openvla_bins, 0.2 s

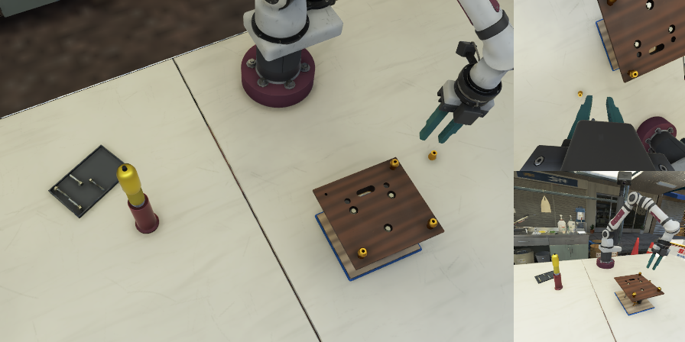R 336 -68 1024, -17 47 87, -98 -15 -11, 26. Camera 1005, 0 -49 -87

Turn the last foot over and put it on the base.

141 124 148 111 136 140 83
